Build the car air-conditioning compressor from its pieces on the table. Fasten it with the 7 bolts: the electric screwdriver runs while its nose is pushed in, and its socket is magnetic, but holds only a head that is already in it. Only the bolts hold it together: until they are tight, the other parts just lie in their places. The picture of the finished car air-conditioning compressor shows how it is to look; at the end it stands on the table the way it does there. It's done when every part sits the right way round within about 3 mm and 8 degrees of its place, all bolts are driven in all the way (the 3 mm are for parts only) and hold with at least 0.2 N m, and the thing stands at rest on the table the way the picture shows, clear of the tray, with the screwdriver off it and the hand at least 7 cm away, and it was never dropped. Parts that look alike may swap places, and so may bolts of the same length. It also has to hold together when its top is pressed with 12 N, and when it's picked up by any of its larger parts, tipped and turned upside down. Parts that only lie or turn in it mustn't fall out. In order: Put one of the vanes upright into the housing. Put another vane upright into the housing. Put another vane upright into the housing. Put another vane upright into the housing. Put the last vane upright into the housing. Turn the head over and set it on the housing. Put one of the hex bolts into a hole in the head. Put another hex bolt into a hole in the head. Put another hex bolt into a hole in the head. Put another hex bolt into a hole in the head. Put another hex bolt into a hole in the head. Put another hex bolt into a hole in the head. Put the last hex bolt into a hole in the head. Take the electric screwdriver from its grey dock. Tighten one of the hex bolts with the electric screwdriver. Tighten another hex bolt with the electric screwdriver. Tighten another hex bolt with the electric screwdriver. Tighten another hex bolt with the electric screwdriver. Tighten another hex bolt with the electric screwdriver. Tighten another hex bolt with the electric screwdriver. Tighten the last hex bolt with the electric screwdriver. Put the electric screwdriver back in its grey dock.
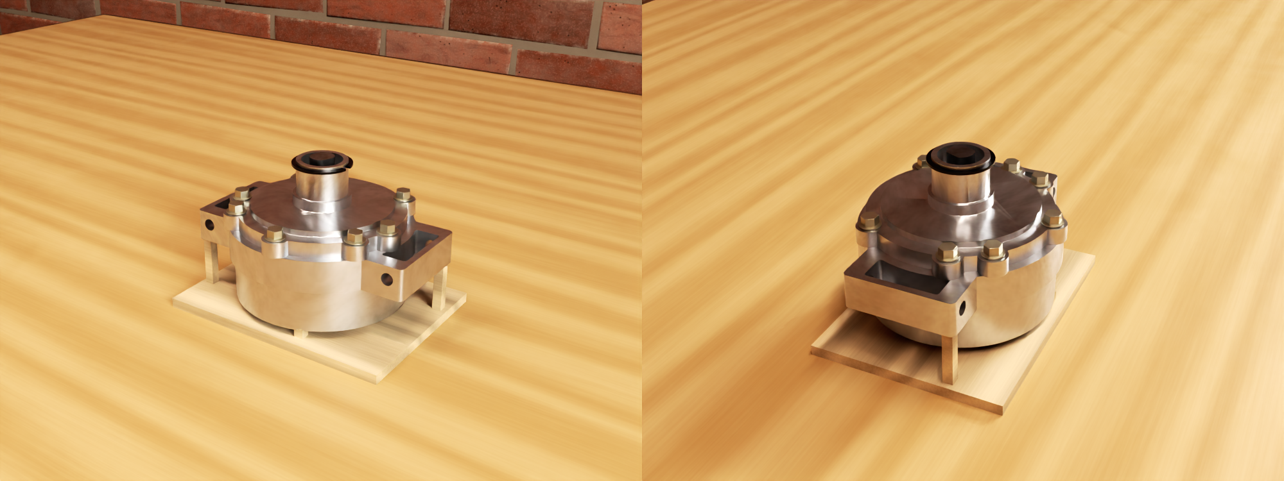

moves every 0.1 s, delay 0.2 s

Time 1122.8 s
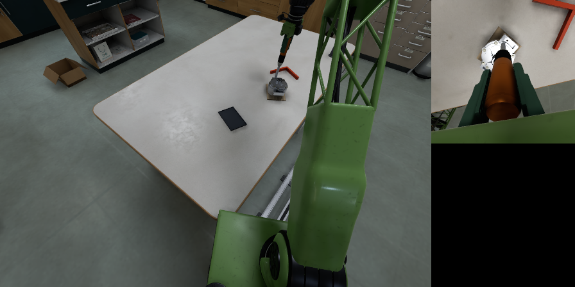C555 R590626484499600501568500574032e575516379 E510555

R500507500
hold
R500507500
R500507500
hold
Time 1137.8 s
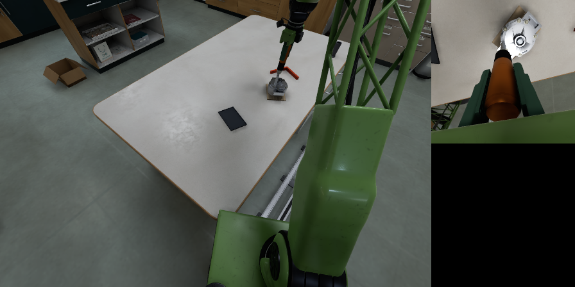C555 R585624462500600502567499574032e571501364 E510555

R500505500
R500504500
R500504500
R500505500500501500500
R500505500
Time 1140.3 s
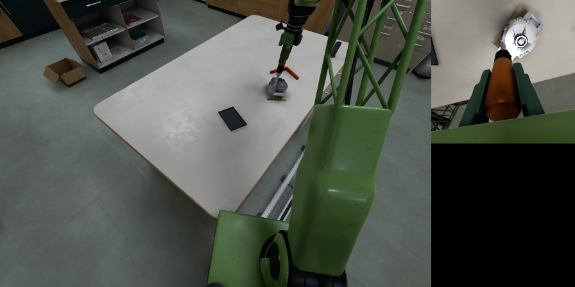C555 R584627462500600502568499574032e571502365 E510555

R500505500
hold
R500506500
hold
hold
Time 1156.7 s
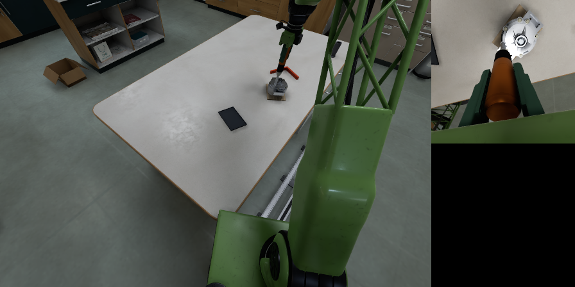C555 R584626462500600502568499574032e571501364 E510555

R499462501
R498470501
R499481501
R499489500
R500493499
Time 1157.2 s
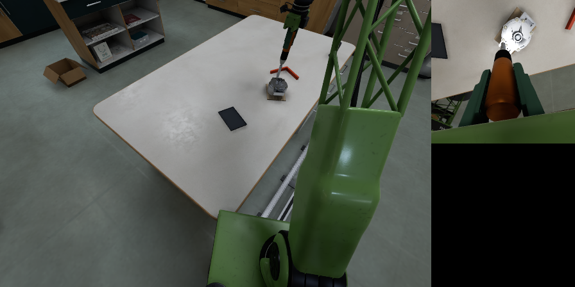C555 R584609462500600502568499574032e570496358 E510555

hold
hold
hold
hold
hold
hold
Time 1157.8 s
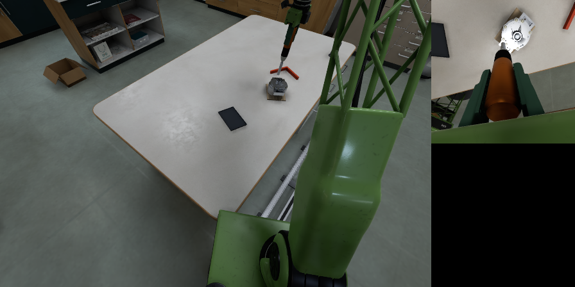C555 R584606462500600501568499574032e570495357 E510555

hold
B501500499
B505498496
B513493490
B522487484
R501500501 B531482477
B540479471
B547477466
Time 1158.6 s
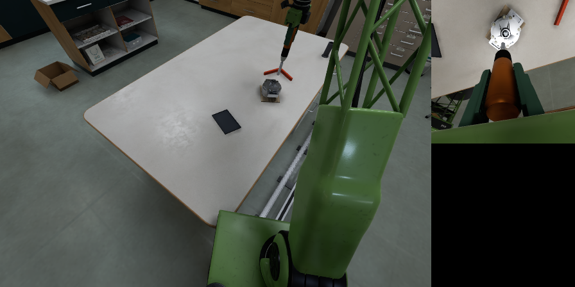C555 R584606462500600502568499574032e567495355 E510555

B552475462
B557474459
B562475457
B564477456
B564478456
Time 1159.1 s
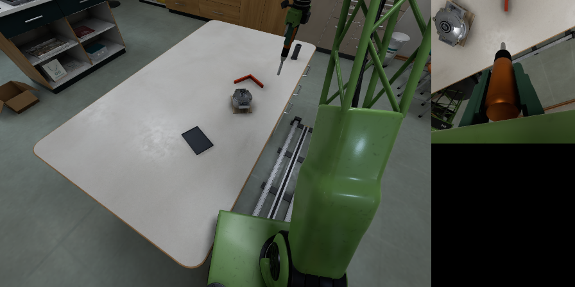C555 R584606462500600502568499574032e566495354 E510555

B563480457
B561484458
B557487461
B551490466
B544493471
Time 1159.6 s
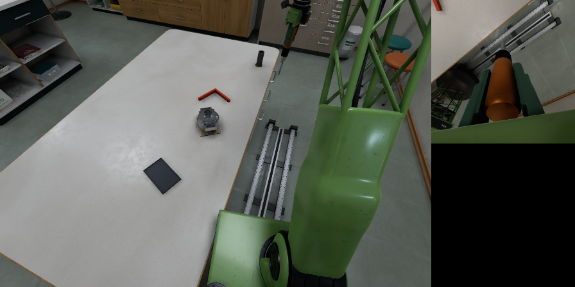C555 R584606462500600501568499574032e567495354 E510555

B535495476
B526497482
B517498489
hold
hold
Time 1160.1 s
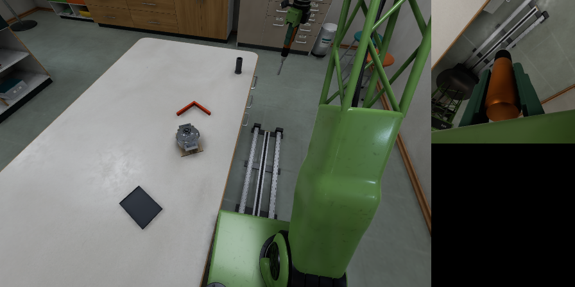C555 R584606462499600501568499574032e569495356 E510555

hold
hold
hold
hold
hold
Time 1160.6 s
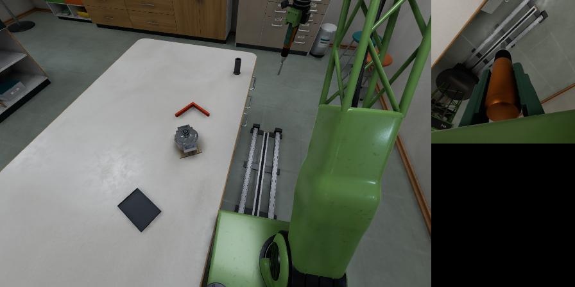C555 R584606462500600501568499574032e570495357 E510555

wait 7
R496500505
R490501513
R481503524
R475504533
R470505539
R467504541
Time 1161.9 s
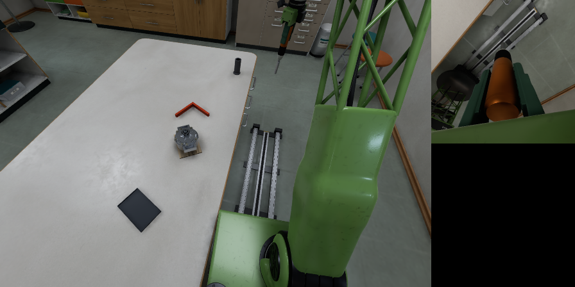C555 R580606467500600501567499574032e568498361 E510555

R466503541
R465504540
R466504540
R466503540
R467503541
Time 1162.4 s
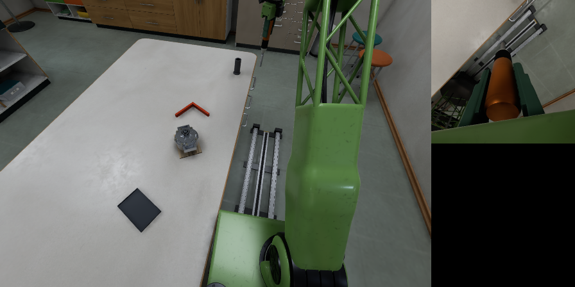C555 R562609489500600501567499574032e559513378 E510555

R467503542
R468503541
R470503540
R476505532
R483508522
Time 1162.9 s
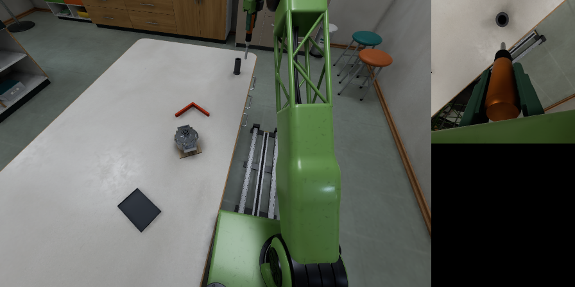C555 R544611511500600501567500574032e549536396 E510555

R491507512
R497505505
R500503501
hold
hold
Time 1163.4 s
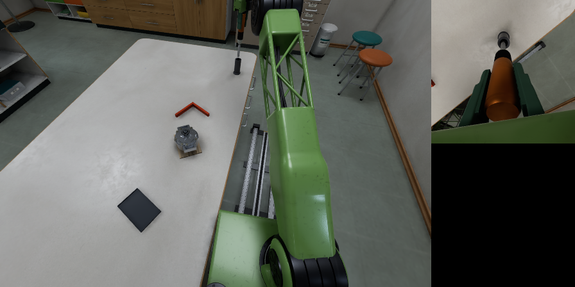C555 R536614521500600501567499574032e545553406 E510555

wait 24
R500500500
R501506499
R502513499
R502519498
R501523499
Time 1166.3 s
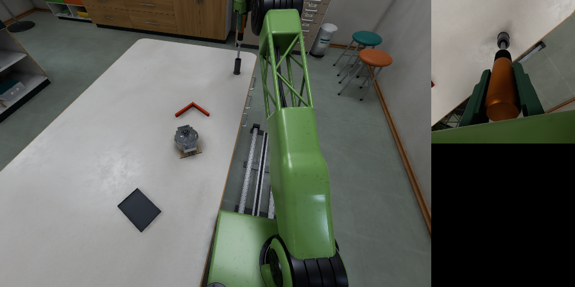C555 R537616521499600501567499574032e545553405 E510555

R499524500
R499524501
R499524501
R500523501
R500518500
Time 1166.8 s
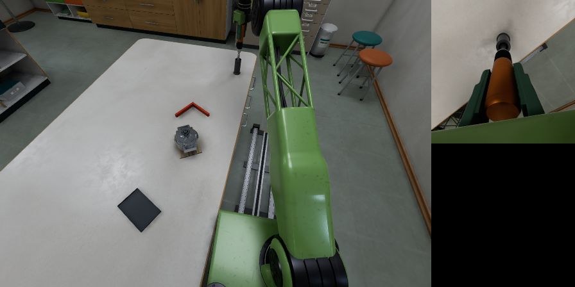C555 R537629521499600501567499574032e545554406 E510555

R501513500
R501506500
R500503500
hold
R500500500
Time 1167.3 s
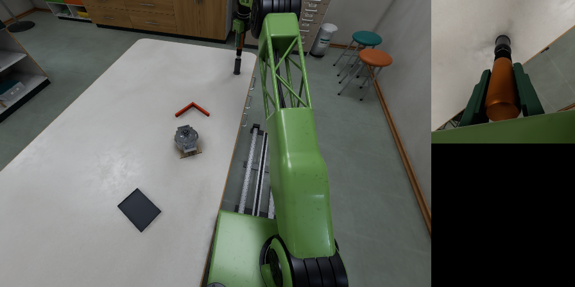C555 R537638521499600501567499574032e545556407 E510555

hold
hold
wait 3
R500499499
R500501499
R500503499
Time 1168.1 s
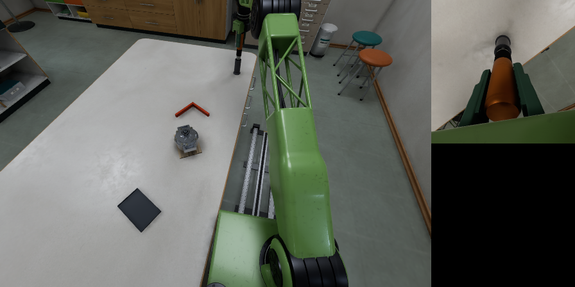C555 R537638521499600501567499574032e545556407 E510555

R500503500
R500502500
R501502500
R501503500
R501502500
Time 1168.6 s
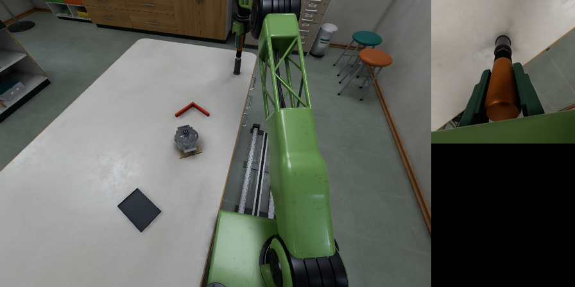C555 R537640521499600501567499574032e545556407 E510555

R501501500
R501502500
R501502499
R501503499
R501504499
